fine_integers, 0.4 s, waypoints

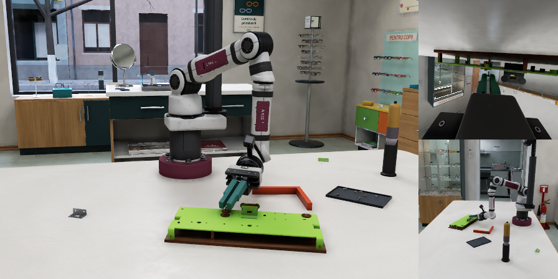R 451 13 55, 78 -57 -25, 59 81 0, 6. Camera 1318 -231 385, -95 22 -20, 23 97 1
45082,1334,5474,5759,17556,-4438,620

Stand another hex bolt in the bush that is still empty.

45059,1236,5223,5764,17563,-4431,2
